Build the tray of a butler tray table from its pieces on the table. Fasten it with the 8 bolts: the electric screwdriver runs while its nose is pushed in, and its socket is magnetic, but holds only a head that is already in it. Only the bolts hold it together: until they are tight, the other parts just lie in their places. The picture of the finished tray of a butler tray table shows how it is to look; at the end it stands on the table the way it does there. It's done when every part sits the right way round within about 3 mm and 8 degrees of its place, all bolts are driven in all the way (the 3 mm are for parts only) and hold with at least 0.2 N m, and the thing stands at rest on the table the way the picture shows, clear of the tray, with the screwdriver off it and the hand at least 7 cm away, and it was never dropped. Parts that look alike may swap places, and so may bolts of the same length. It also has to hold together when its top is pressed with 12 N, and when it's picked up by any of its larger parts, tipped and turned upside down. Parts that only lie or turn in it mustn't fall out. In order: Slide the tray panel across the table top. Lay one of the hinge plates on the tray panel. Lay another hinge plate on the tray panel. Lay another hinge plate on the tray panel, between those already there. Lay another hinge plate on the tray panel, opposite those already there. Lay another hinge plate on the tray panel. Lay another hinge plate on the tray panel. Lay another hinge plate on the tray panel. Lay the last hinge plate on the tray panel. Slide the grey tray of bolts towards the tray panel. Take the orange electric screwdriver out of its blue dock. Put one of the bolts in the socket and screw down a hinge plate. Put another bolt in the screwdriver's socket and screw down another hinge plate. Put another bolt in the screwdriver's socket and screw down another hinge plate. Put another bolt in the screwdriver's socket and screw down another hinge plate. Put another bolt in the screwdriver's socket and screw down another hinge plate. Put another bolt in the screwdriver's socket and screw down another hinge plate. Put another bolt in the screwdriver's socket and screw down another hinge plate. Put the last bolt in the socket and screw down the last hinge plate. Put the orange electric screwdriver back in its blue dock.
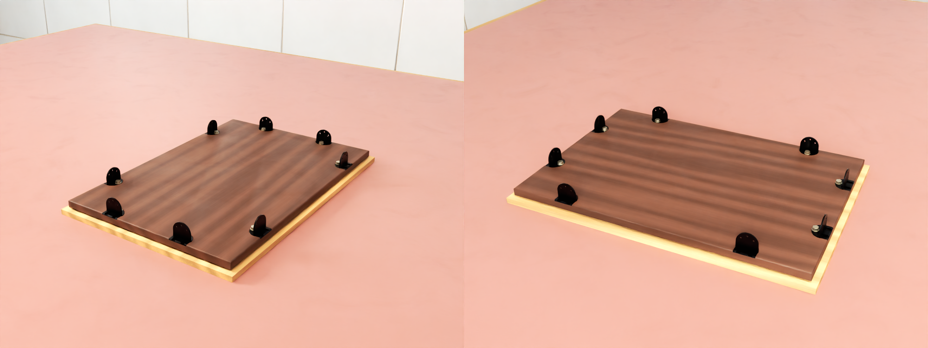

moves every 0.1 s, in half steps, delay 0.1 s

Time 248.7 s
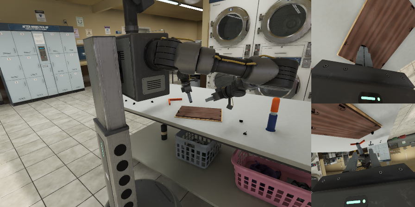C519 R580584504453550573416500445034e604528394 L562603556524597499495500400000e505499589

R500500500 L494520557553532519500e548524448
L495516550547528520500
L496512540534520517500
L499504523523512511500e523512472
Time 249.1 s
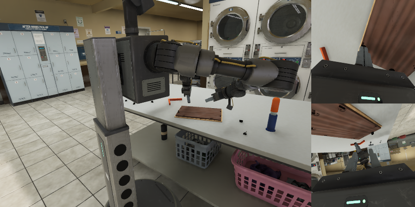C519 R580585504453550573416500445034e604529393 L561607567515595529472532410000e515502579

L498504509511506506500
L498502502
hold
hold
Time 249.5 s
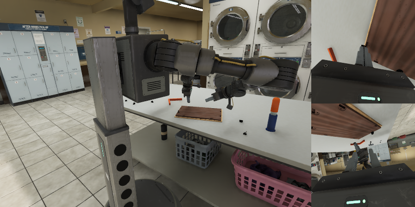C519 R580585504453550573416500445034e604529393 L561608569513593535467537413000e518504576

hold
hold
hold
hold
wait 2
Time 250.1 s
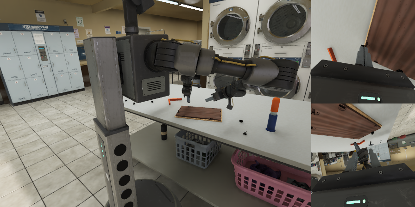C519 R580585504453550573416500445034e604529393 L561608569513593535467537413000e518504575

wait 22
L500502500
L500508500
L500516500500500502500
L500522500
L500524500
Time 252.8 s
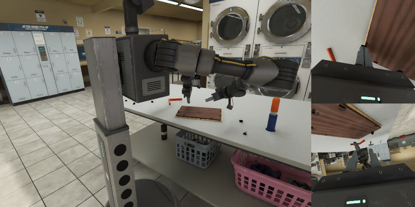C519 R580585504453550573416500445034e604529393 L561609569513593535467537413000e518505575

L502522498e500526500
Re500496502 L502518498
L502516498e495526505
Re499490504 L502508500
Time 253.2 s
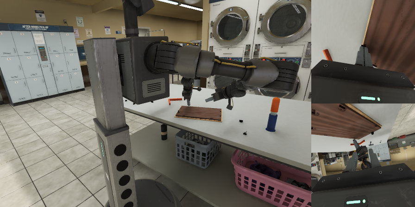C519 R580585504453550573416500445034e604529393 L561614568512593535467537413000e519510575

L496512499
L500506500
L504500501
L500504500
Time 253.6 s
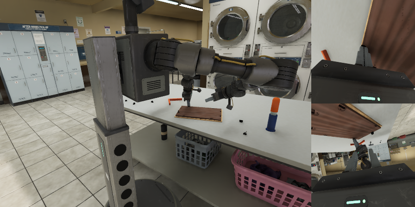C519 R580585504453550573416500445034e604528393 L562616568512593535467537413000e518513575

L498504500
hold
hold
hold
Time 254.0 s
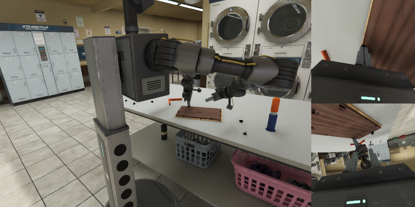C519 R580584504453550573416500445034e604528393 L562616568512593535467537413000e518513575

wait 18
L498502498
hold
L498502498496500501500
L498502498489500505500
L498502498481500506500
L498502500475500510500
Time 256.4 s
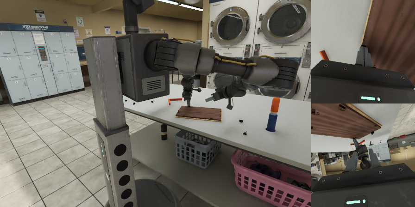C519 R580584504453550573416500445034e604528393 L562616568511594531467533412000e518513576

L500504500470500511500
L502504500470502511500
L502506500474502510500
L500504500477500509500
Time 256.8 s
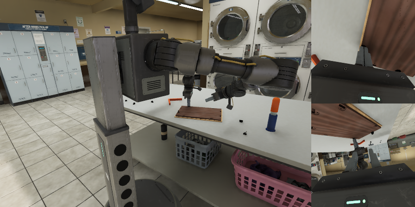C519 R580584504453550573416500445034e604528393 L562617569504599511464512407000e513513581

L500504500483500506500
L500502500488500503500
L500502500494500501500
hold
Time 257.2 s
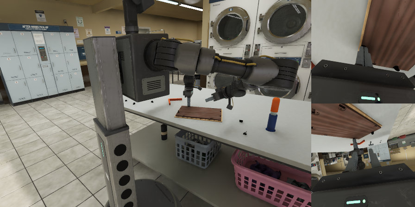C519 R580585504453550573416500445034e604528393 L562617569500600500464500407000e512514583

hold
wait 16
L500502500500500500514
hold
hold
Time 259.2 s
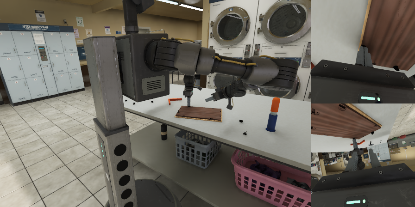C519 R580584504453550573416500445034e604528393 L562617569500600500464500407000e512514583

hold
hold
L500494500
L500488500
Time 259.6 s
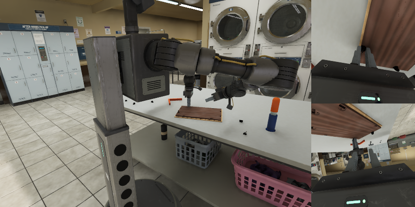C519 R581585504453550573416500445034e604528393 L562617569500600500464500407014e512515583

L500478502
L500470502
R500500500 L500462502
L502462498
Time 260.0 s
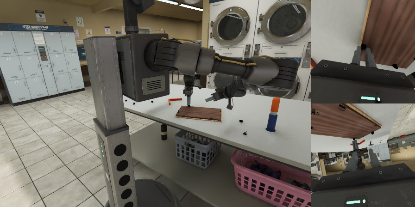C519 R581585504453550573416500445034e604528393 L562613569500600500464500407014e512512584

L500470498
L502480498
L502490500
hold
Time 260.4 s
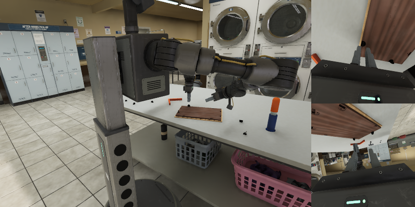C519 R581585504453550573416500445034e604528393 L562607569500600500464500407014e511508584

hold
hold
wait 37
L493500504500496500500
L484500510498486500500
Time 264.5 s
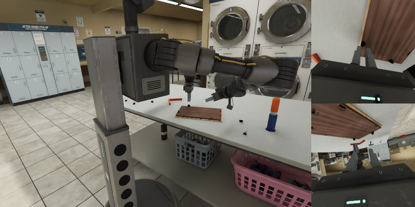C519 R581585504453550573416500445034e604528393 L562607569500600500464500407014e511508584

L471500525496472501500
L456502541497456503500
L438504555495440505500
L424504564493428506500
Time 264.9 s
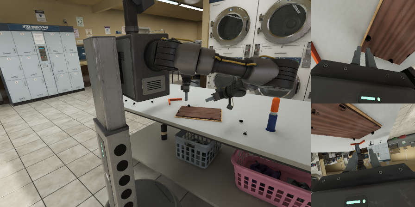C519 R581585504453550573416500445034e604528393 L555607575498600498487498401014e506508589

L419504569493422506500
L419504571493418508500
L421504569494418510500e422508546
L421502567494418511500
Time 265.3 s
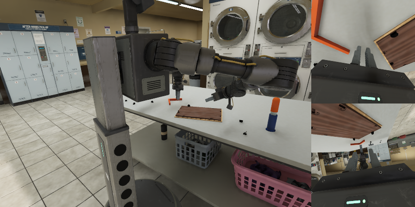C519 R580585504453550573416500445034e604528393 L539608588497600492541494409014e490512601

L420502565494418511500
L418502565495418513500
L418504563495420515500
L420504563495420515500
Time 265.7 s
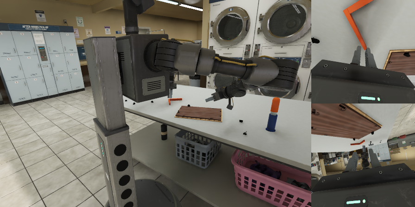C519 R581584504453550573416500445034e604528393 L523608602495599485584496446014e474513609

L418504565496420517500e440502515
L417500568496422519500e448490514
L413502568497422521500
L414506566498422521500e457498508
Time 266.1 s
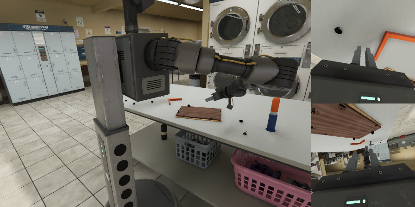C519 R580585504453550573416500445034e604528394 L506609615493597479600508500014e461513613

L418502565498422521500
L419502567499420525500
L421502567499422525500e494502501
L421498569500424527500
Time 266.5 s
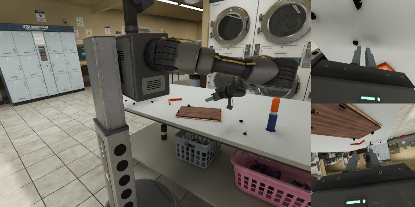C519 R580585504453550573416500445034e604528394 L490610629491596473582523552014e454514614

L425498568502428526500
L433500560501436524500e541524491
L450502550500450518500e551526489
L467502536501464514500
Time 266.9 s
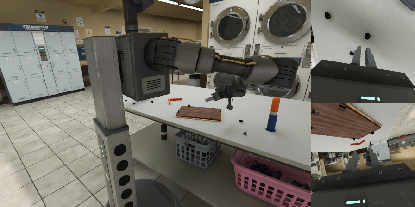C519 R580585504453550573416500445034e604528394 L475610641489594468544534583014e458517613

L484502522502480510500
L493500508501492504500
hold
hold
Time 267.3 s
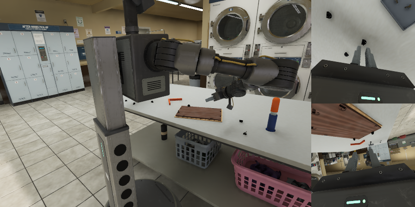C519 R581585504453550573416500445034e604528393 L472610645489594467531535588014e465521611

L500500500
hold
hold
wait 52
L498506498
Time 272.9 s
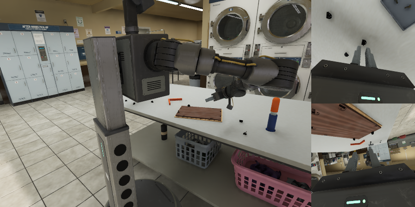C519 R581585504453550573416500445034e604528393 L472610645489594467531535588014e465521611

L497514497
L494526493500500502500
L494534489
L493538487
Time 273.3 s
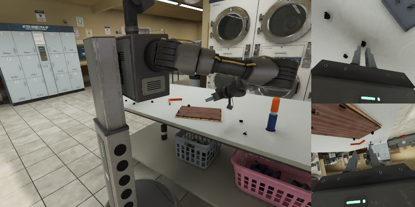C519 R581585504453550573416500445034e604528393 L471613644488594467531535588014e464523611

L494532489500498500500
L496522493
L499512496
L500506498
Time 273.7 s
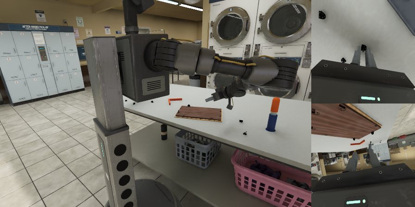C519 R580585504453550573416500445034e604528393 L470619642488593466530536588014e462526611

hold
L500500500
L500500500500500500486
hold
hold
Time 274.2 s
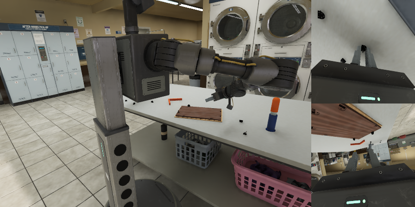C519 R580585504453550573416500445034e604528393 L470620642488593466530536588010e462527611

hold
hold
hold
hold
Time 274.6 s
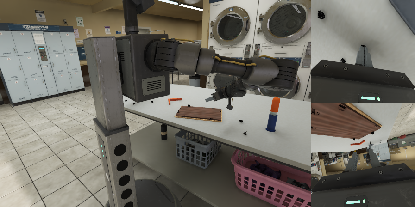C519 R581585504453550573416500445034e604528393 L470620642488593466530536588000e462527611

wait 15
L500496500
L500488502
L500478502
L502464498500502500500
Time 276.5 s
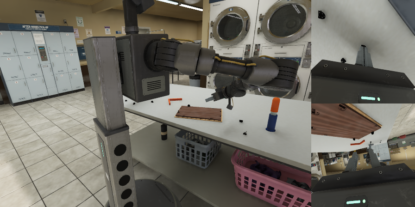C519 R581585504453550573416500445034e604528393 L471619642488594466530535588000e462526611

L508454490500506500500
L521454477502514498500e458440515
L536462461503522497500
L551474442505530495500
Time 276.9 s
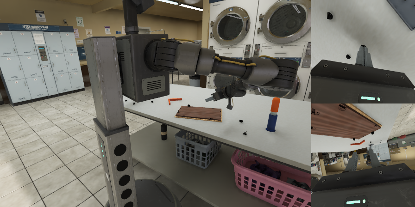C519 R580585504453550573416500445034e604528393 L472611641487594467534535587000e457518613

L563484431505536495500
L569492425505540495500
L575496422505544495500
L574498420505544497500
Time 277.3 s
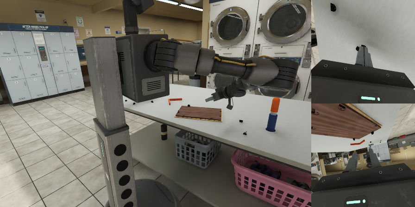C519 R580584504453550573416500445034e604528393 L484607628484595475555530578000e452511614

L572498419503544497500
L570500419504542499500e563492488
Re500498500 L570502419502542500500e580482480
L569500421502542502500
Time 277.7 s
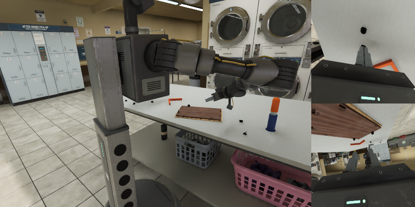C519 R580585504453550573416500445034e604529393 L499607612479596484577526558000e462510613

L571498423502544502500e592484470
Re500502500 L569504421500544502500
L569500425500544502500
L570498427501542504500
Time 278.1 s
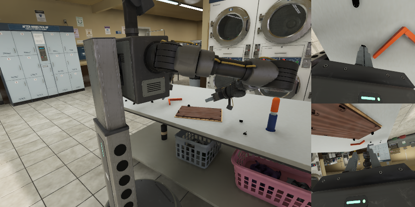C519 R580585504453550573416500445034e604529393 L513608596474596493591527532000e480507606

L566504428501542506500
L571498425499544506500e601492429
L569498425499542506500
L571498425500542508500e599492409
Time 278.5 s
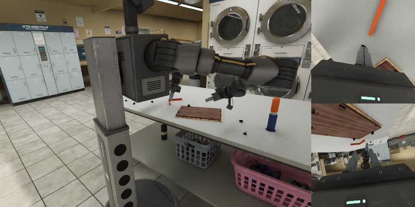C519 R580585504453550573416500445034e604528393 L526608581470595502595530504000e500506595

L568500428500540508500
L563504433498538509500
L549508444497530507500
L536502461499520504500
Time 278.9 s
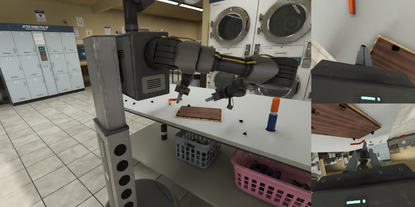C519 R580585504453550573416500445034e604527394 L542608565465593511590536475000e521507572

L521502477500512502500
hold
L502500500500502500500
hold
